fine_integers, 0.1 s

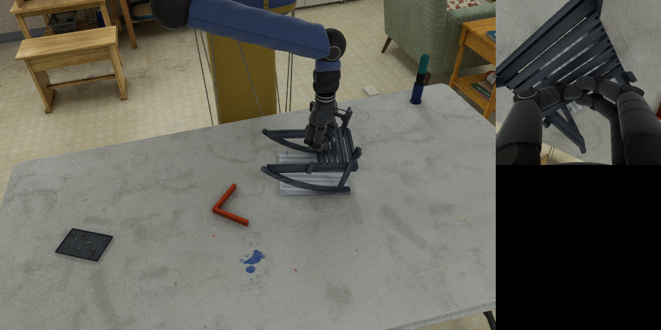R 710 93 135, 0 -1 -100, 60 -80 0, 0, tips 0 -6 157, 15 6 160, -15 4 159. Base. Camera 1738 -322 1038, -74 12 -66, 22 97 -7
71004,9297,13534,29707,9996,-101,0,0,-587,15740,1517,582,15962,-1517,418,15899,0,0,0

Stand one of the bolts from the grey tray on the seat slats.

71093,9278,13357,29711,9988,-74,0,0,-374,15623,1517,398,15849,-1517,337,15871,11,-20,0
